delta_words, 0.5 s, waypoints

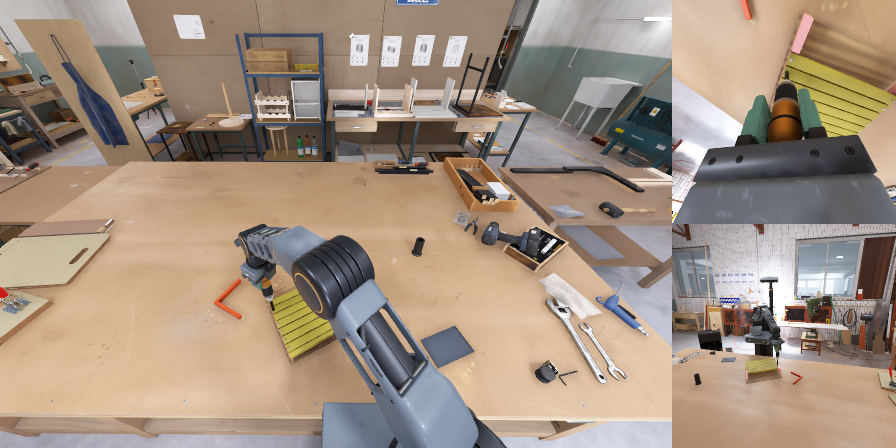R -234 626 472, -14 99 8, 50 0 87, 35. Base. Camera 1620, 0 64 76, 100 0 0

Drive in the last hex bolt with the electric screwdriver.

R down 7 tipaway 0 close 10
